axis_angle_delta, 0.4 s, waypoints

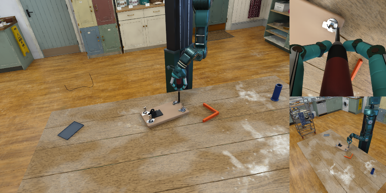R 132 -284 150, -4 -1 -100, 43 90 -2, 24, tips 0 -20 152, 17 10 151, -18 10 152. Base. Camera 897 -1123 870, -67 48 -56, 64 76 -11

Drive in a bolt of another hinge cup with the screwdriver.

position: -0.1 0.1 -0.5; rotation: 0.56 0.83 0.00 0.2; gripper: 0.9; thumb: 0.0 2.1 -1.1; index: -2.5 -1.7 -1.8; middle: 2.7 -1.6 -1.8
base: 0.0 0.0 0.0
